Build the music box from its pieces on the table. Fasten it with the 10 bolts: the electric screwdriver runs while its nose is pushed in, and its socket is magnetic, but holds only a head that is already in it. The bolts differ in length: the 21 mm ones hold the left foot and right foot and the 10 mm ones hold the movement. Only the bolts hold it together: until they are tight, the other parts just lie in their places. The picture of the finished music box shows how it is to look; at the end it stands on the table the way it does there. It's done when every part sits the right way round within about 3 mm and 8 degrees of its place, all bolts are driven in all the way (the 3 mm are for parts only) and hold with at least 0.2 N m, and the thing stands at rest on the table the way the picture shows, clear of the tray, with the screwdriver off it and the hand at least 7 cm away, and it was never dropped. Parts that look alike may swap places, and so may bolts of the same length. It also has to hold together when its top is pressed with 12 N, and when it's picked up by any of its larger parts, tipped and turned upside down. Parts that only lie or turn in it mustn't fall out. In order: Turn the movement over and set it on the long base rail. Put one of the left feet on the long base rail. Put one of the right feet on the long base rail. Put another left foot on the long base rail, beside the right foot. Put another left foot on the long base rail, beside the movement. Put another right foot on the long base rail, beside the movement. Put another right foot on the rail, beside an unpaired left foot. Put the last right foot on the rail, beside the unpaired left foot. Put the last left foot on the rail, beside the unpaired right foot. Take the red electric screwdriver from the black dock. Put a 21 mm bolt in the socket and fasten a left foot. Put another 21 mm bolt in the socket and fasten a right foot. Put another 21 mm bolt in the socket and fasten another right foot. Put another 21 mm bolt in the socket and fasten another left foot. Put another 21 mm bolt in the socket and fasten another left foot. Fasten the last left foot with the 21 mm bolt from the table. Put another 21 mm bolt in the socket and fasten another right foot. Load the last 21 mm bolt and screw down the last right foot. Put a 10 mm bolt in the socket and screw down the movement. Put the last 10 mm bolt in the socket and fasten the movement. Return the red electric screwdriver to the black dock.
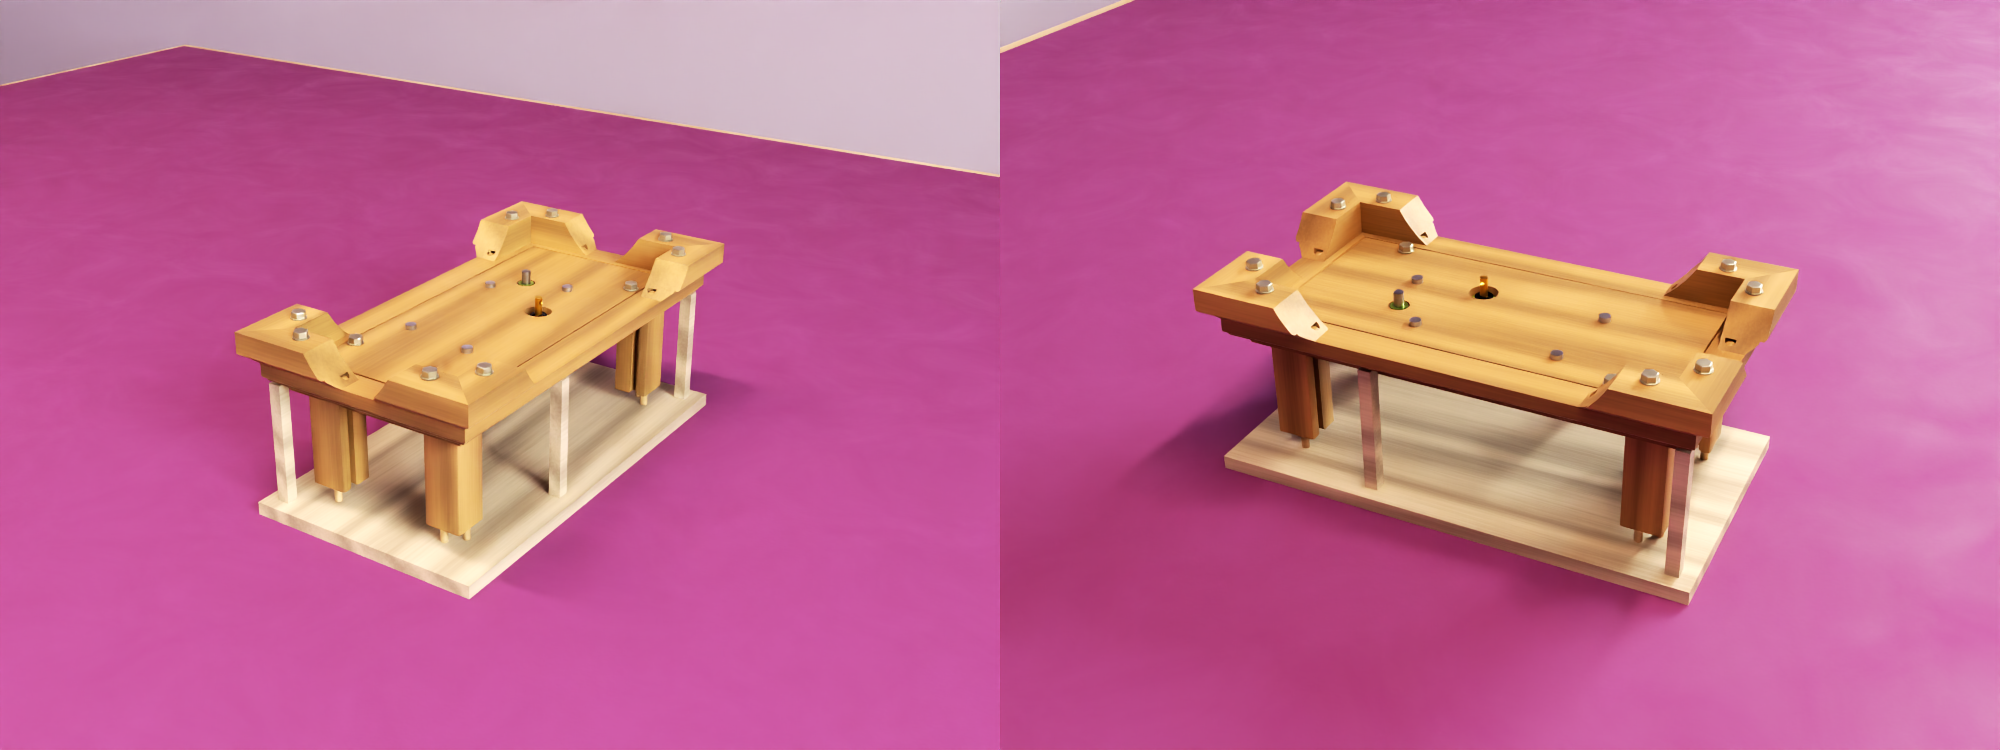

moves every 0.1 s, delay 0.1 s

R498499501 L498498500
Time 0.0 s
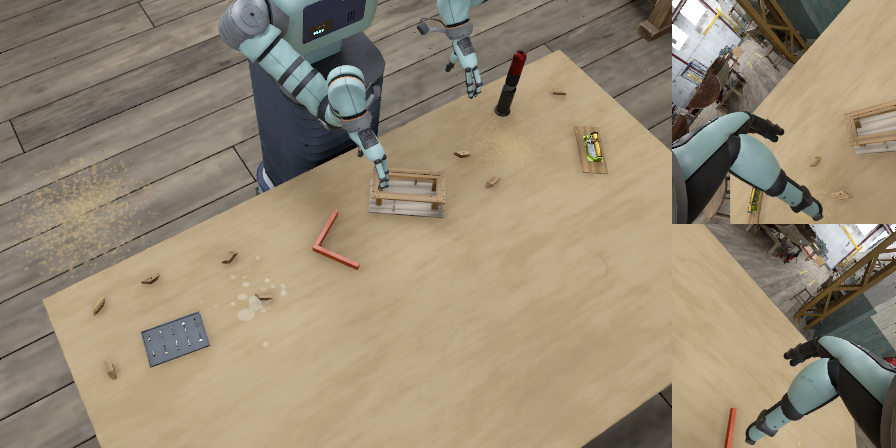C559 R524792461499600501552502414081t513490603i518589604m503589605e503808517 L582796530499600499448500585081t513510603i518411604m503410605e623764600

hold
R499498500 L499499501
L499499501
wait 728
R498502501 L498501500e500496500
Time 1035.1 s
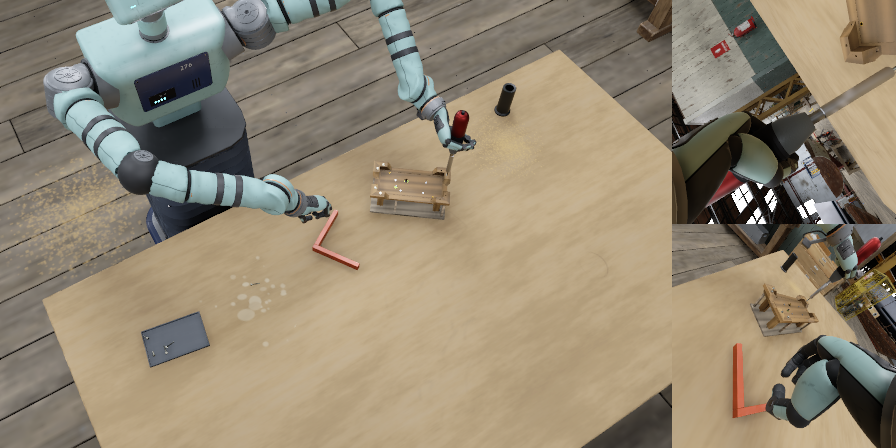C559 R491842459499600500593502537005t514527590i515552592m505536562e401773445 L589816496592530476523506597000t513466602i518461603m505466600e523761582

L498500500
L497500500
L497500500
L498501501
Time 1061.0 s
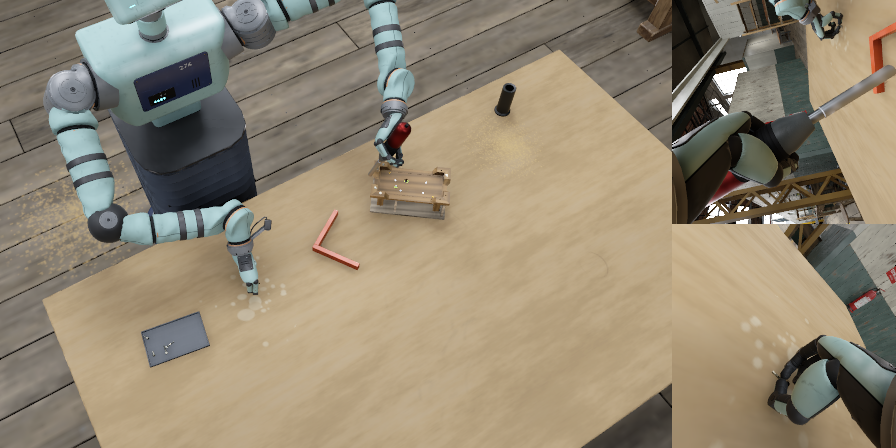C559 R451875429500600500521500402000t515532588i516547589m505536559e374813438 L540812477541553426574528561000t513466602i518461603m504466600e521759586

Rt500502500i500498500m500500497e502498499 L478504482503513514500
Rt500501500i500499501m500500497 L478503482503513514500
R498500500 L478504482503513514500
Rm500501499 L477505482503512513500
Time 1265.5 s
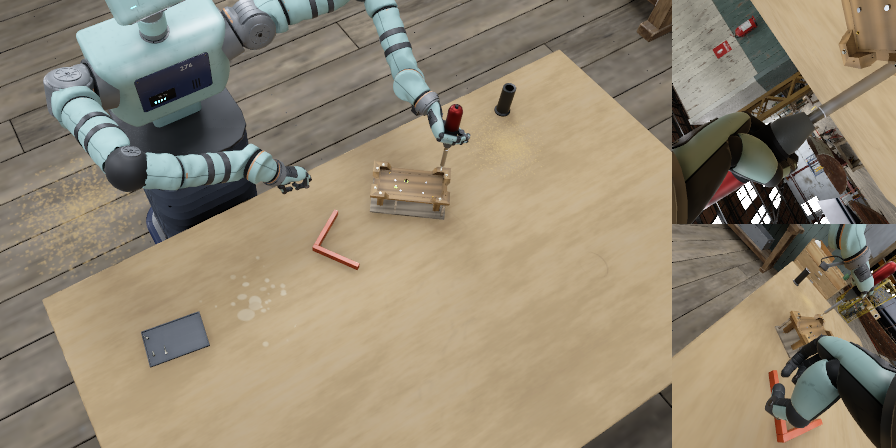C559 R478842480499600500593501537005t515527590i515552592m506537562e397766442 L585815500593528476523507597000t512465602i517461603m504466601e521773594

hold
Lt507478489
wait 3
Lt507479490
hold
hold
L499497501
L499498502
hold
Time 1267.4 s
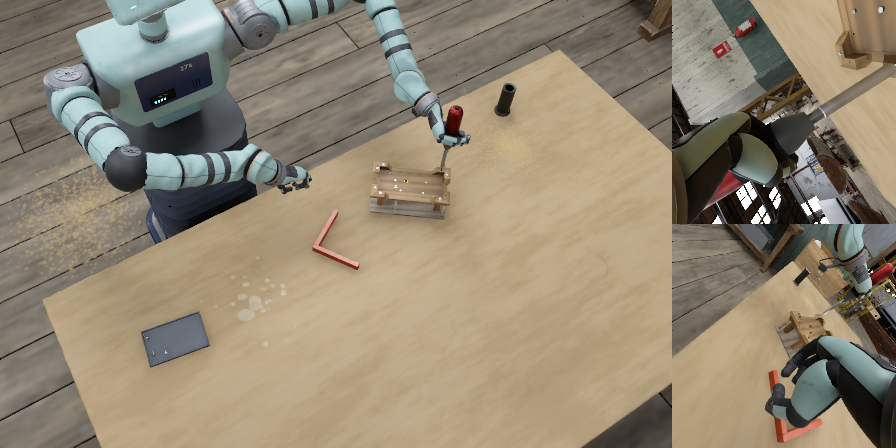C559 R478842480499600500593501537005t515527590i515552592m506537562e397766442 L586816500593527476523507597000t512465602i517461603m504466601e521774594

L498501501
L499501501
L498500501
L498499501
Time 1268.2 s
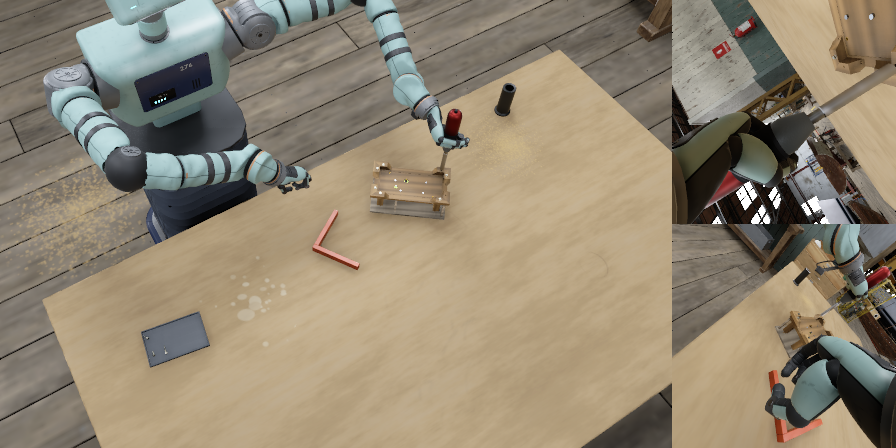C559 R478842480499600500593501537005t515527590i515552592m506537562e397766442 L586819500593528476523507597000t512465602i517461603m504466601e521777594

L498499501
L498500501
L498497501
hold
hold
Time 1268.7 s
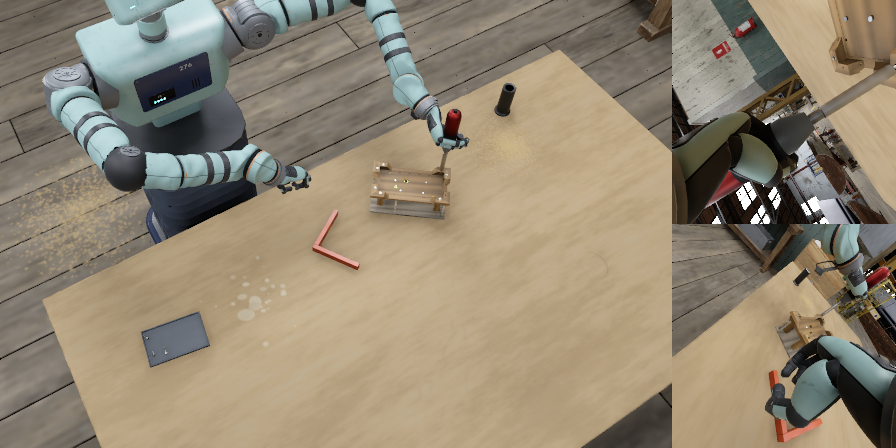C559 R478842480499600500593501537005t515527590i515552592m506537562e397766442 L585819500593528476523507597000t512465602i517461603m504466601e521777594

hold
L498497501
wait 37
L498498501
L499499501
L499500501
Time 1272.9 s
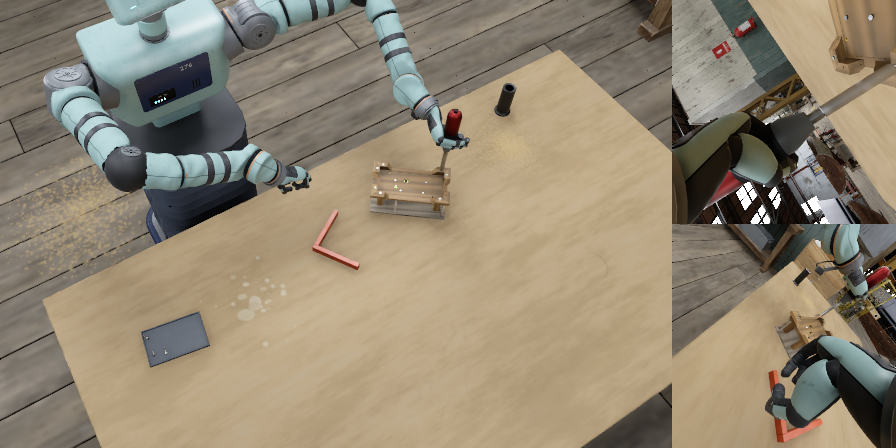C559 R478842480499600500593501537005t515527590i515552592m506537562e397766442 L586819500593528476523507597000t512465602i517461603m504466601e521777594

L498501501
L498502501t508479490
hold
hold
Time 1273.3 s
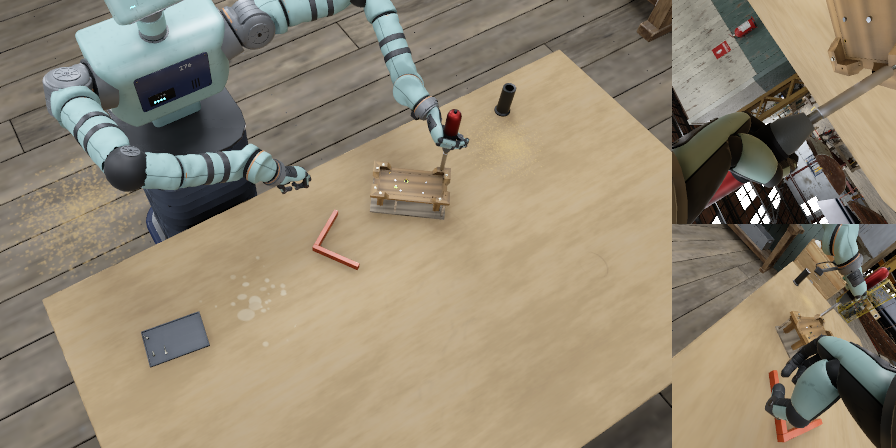C559 R478842480499600500593501537005t515527590i515552592m506537562e397766442 L586820500593528476523507597000t512465602i517461603m504466601e521777594

hold
hold
hold
hold
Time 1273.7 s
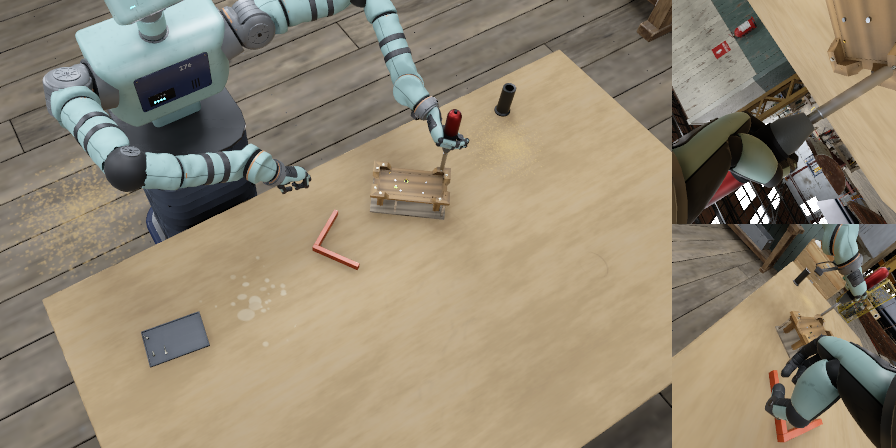C559 R478842480499600500593501537005t515527590i515552592m506537562e397766442 L586820500593528476523507597000t512465602i517461603m504466601e521777594

L498500500
hold
L499501501
hold
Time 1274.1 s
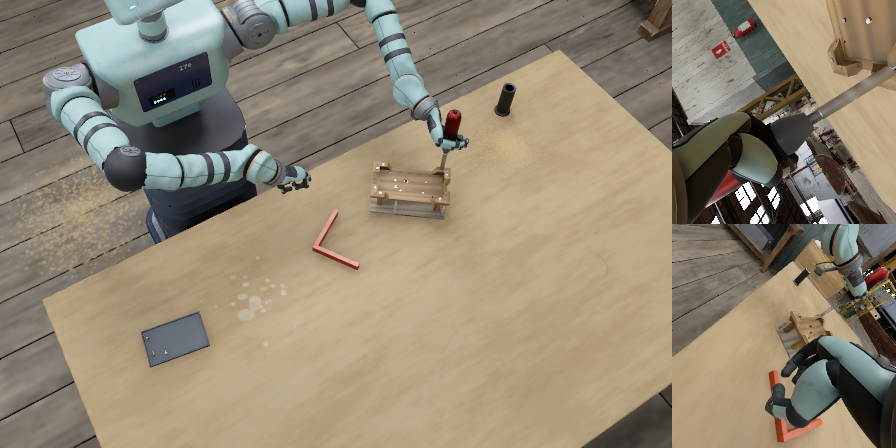C559 R478842480499600500593501537005t515527590i515552592m506537562e397766442 L585820500593528476523507597000t512465602i517461603m504466601e521778594

hold
hold
L498500500
hold
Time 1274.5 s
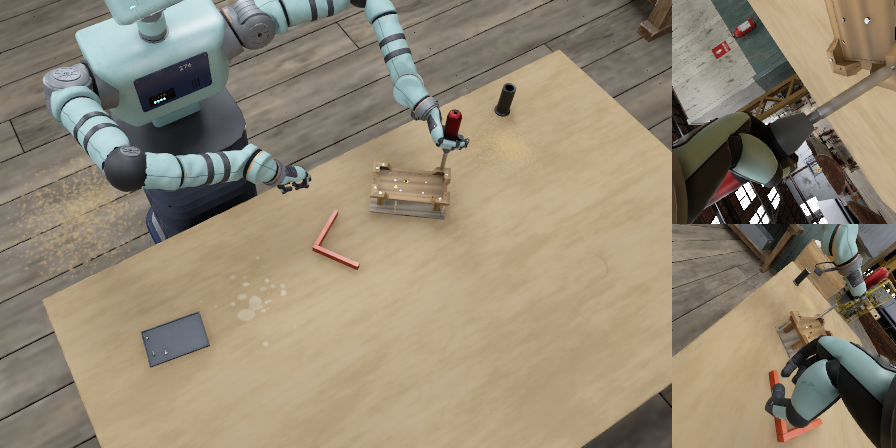C559 R478842480499600500593501537005t515527590i515552592m506537562e397766442 L586820500593528476523507597000t512465602i517461603m504466601e521778594

hold
hold
hold
hold
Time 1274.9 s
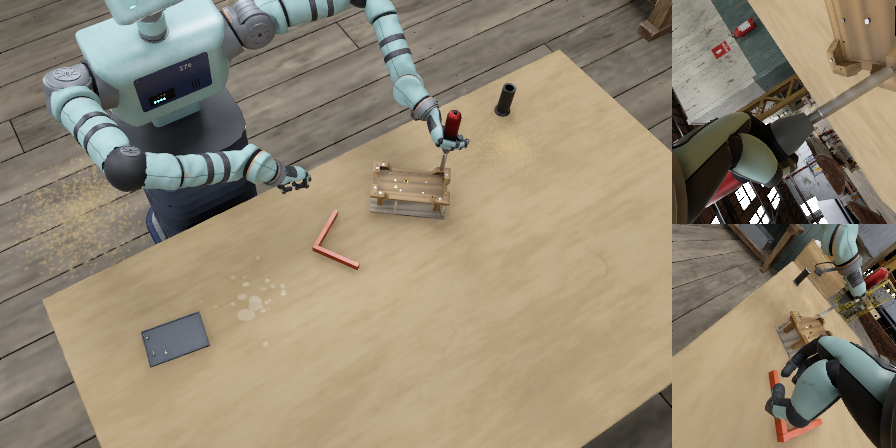C559 R478842480499600500593501537005t515527590i515552592m506537562e397766442 L586820500593528476523507597000t512465602i517461603m504466601e521778594

hold
hold
hold
L499500501
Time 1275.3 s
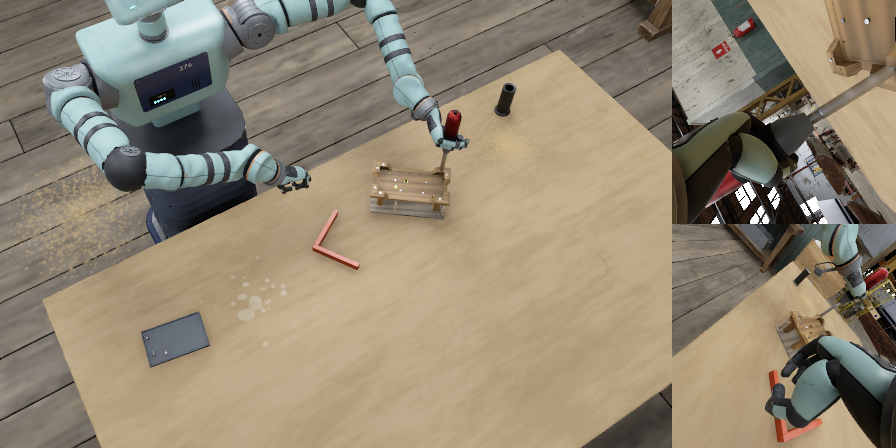C559 R478842480499600500593501537005t515527590i515552592m506537562e397766442 L586820500593528476523507597000t512465602i517461603m504466601e521778594

hold
hold
hold
R494500494 L498500500
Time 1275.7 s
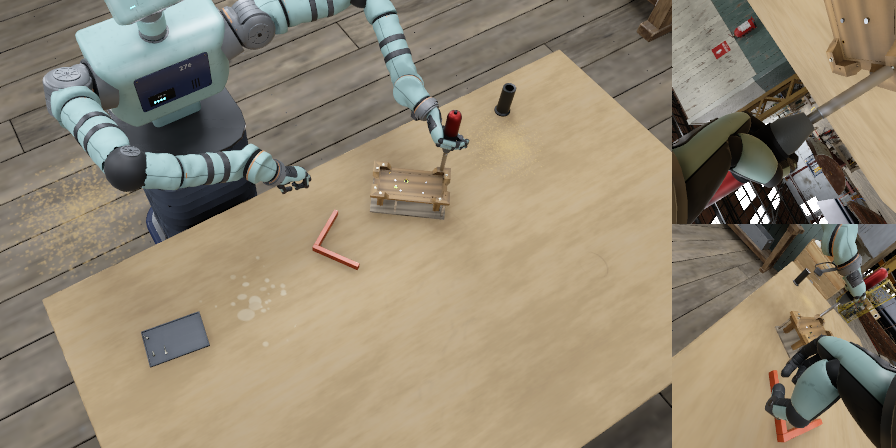C559 R478842480499600500593501537005t515527590i515552592m506537562e397766442 L586820500593528476523507597000t512465602i517461603m504466601e521778594

R487502486
R480503476 L498500501
R474503467
R470503463
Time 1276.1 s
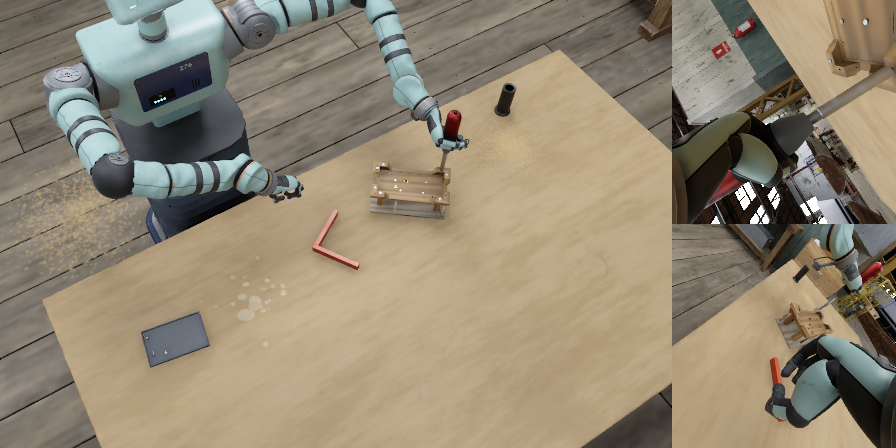C559 R471844472499600500593501537005t515527590i515552592m506537562e392767438 L586821500593528476523507597000t512465602i517461603m504466601e521778594

R470503461 L499500500
R469503460
R467503461
R467503461e462510489 L498500501
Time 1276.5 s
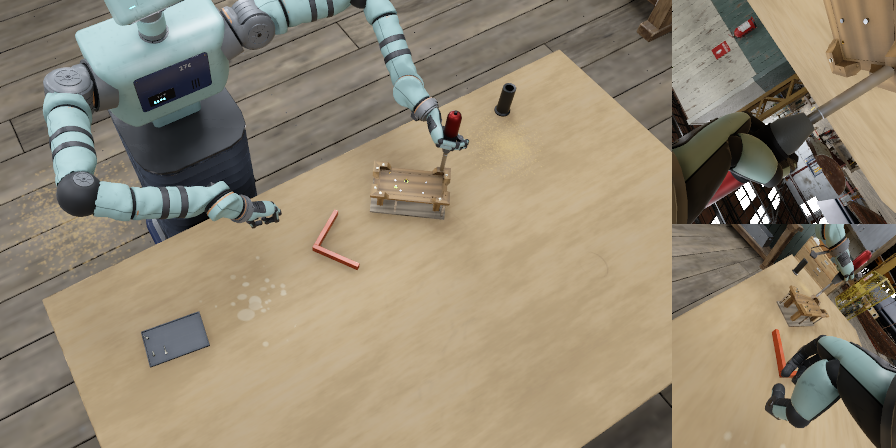C559 R458845455499600500593501537005t515527590i515552592m506537562e375770430 L586821500593528476523507597000t512465602i517461603m504466601e521778594

R468503460
R469504459
R470504458 L499500501
R470503459
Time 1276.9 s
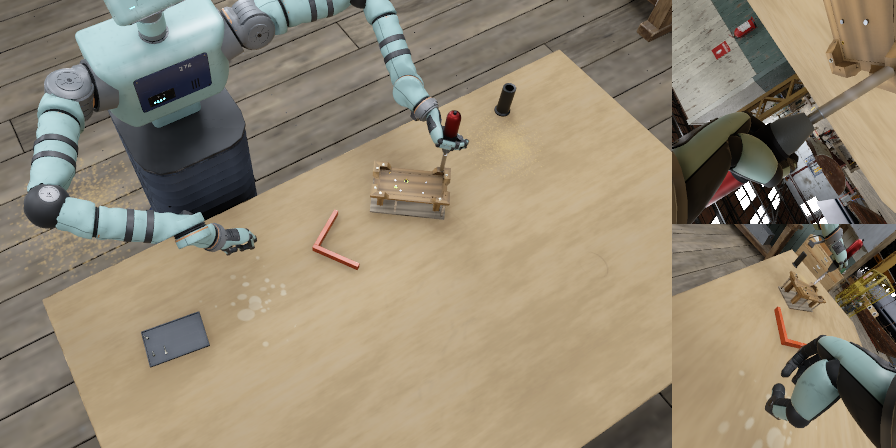C559 R444848436499600500593501537005t515527590i515552592m506537562e357775426 L585821500593528476523507597000t512465602i517461603m504466601e521778594

R469502460e474509500
R469503460
R469505460
R470506460 L499501501
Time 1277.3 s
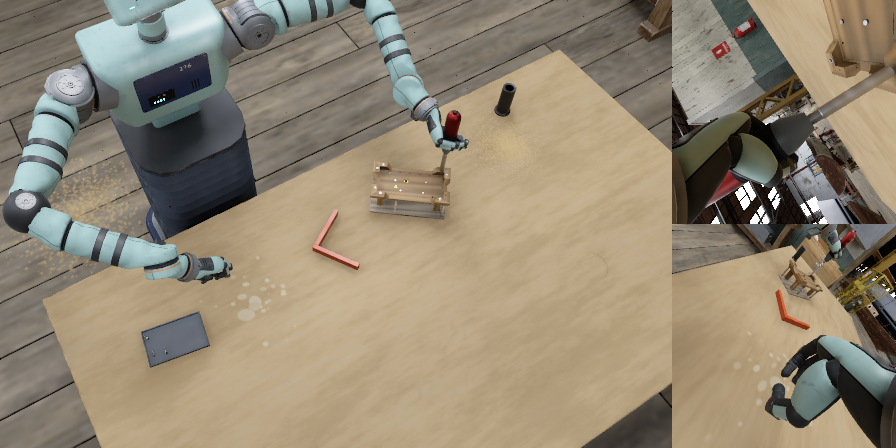C559 R430849418499600500593501537005t515527590i515552592m506537562e345780426 L585821500593528476523507597000t512465602i517461603m504466601e521778594

R470505460e490509502
R470505460
R470506460
R470509461 L499501501
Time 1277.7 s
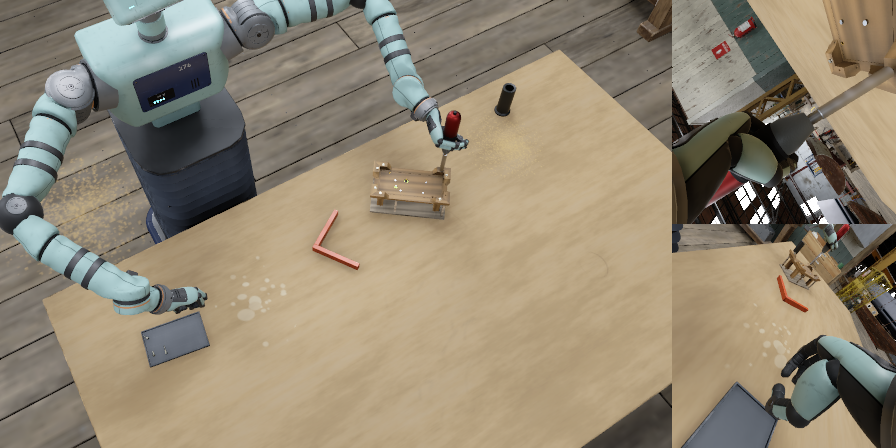C559 R417852400499600500593501537005t515527590i515552592m506537562e339785427 L585821500593528476523507597000t512465602i517461603m504466601e521779594

R471512462e505524503
R474517466e511531504
R478522471e519531505
R486522482
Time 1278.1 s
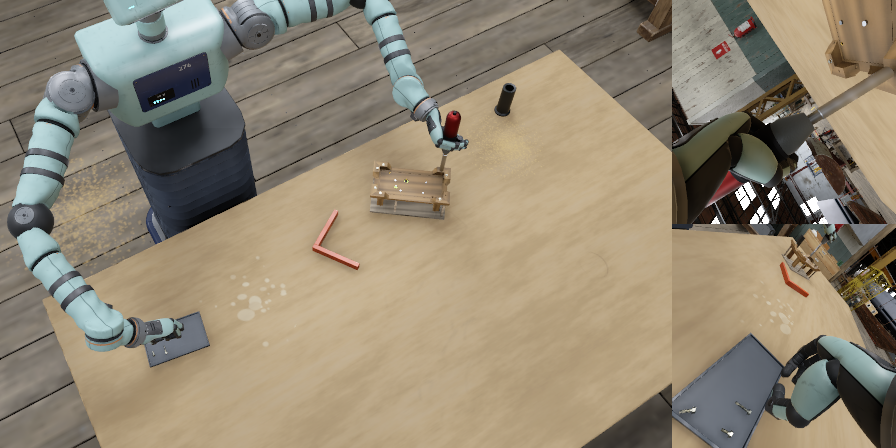C559 R404859384499600501593501537005t515527590i515552592m506537562e340795428 L585821500593528476523507597000t512465602i517461603m504466601e521779594

R494521495 L499501502
R499513501
hold
L499500500
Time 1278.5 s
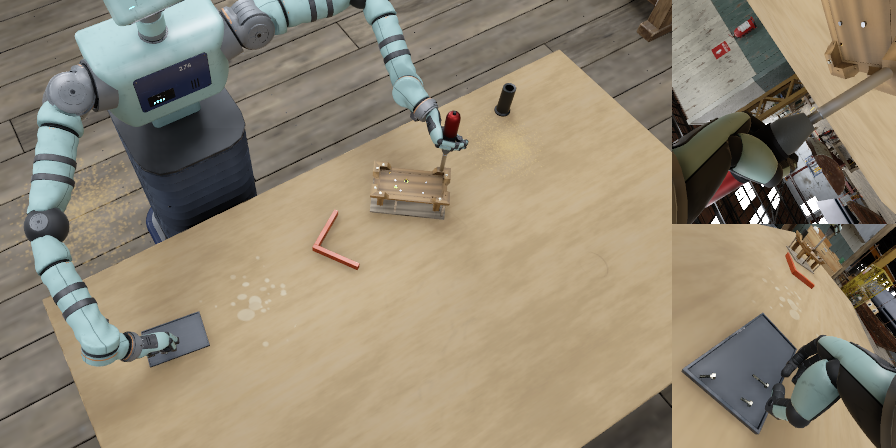C559 R402867381499600500593501537005t515527590i515552592m506537562e346802429 L585821500593528476523507597000t512465602i517461603m504466601e521779594

hold
hold
hold
hold
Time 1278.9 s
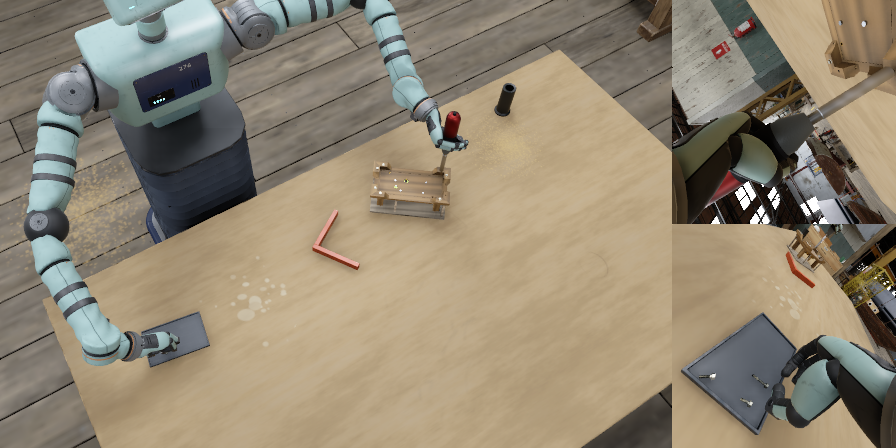C559 R402867381498600500593502537005t515527590i515552592m506537562e346802429 L585821500593528476523507597000t512465602i517461603m504466601e521779594

L499501501
hold
hold
hold
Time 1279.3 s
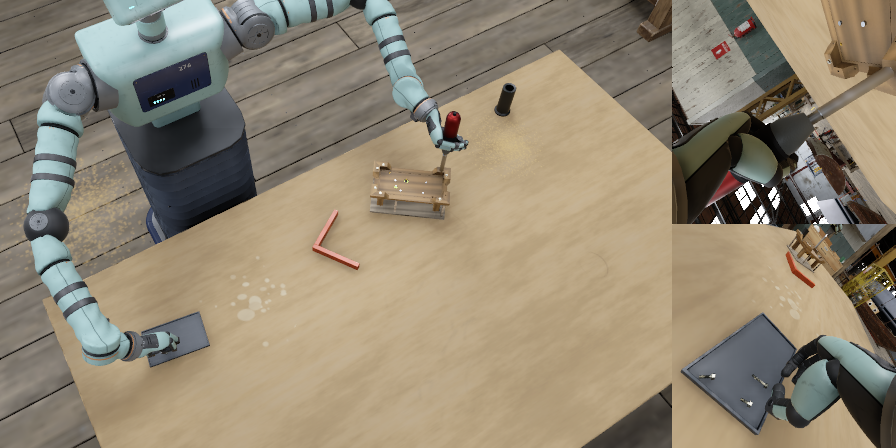C559 R402867381498600500593502537005t515527590i515552592m506537562e346802429 L585821500593528476523507597000t512465602i517461603m504466601e521779594

Li498522486
hold
hold
hold
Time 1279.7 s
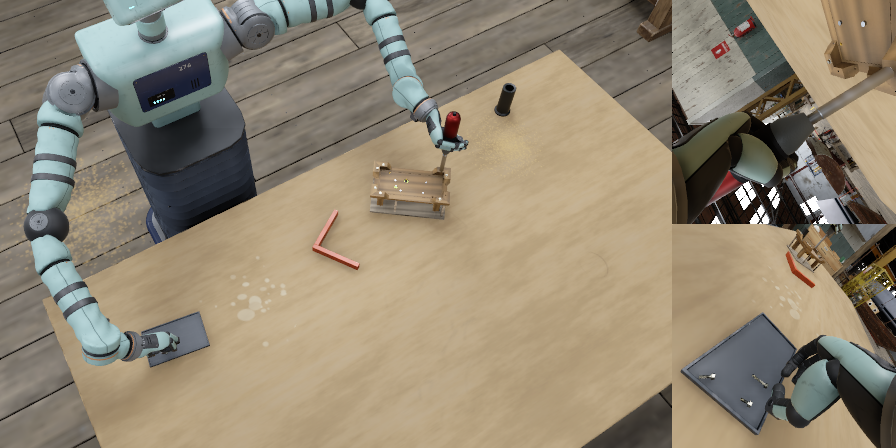C559 R402867381498600500593502537005t515527590i515552592m506537562e346802429 L585821500593528476523507597000t512465602i517460603m504466601e521779594

hold
hold
hold
hold
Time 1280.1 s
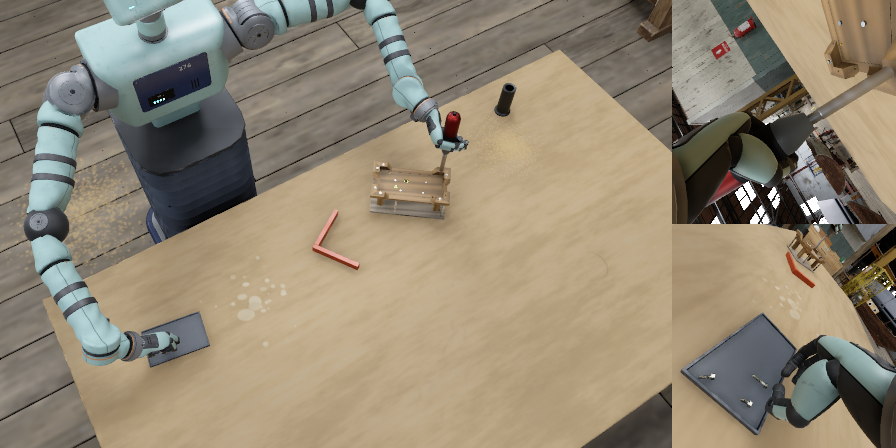C559 R402867381498600500593502537005t515527590i515552592m506537562e346802429 L585821500593528476523507597000t512465602i517460603m504466601e521779594

Lt508482492i498520487m500501499
L499500501t507489496i499516491m500498501
L499499501t505494499i499511495m500497502
Lt504496500i499507497m500496502
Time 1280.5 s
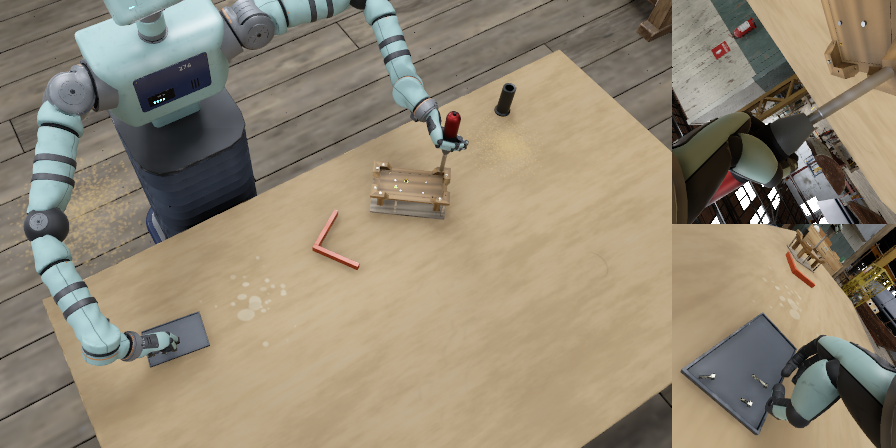C559 R402867381498600500593502537005t515527590i515552592m506537562e346802429 L585821500593528476523507597000t513466602i517461603m504465601e521779594

Lt503497500i500505498m500496502
Lt502498500i500504499m500496502
Lt502498500i501502500
Lt501498500m500498501
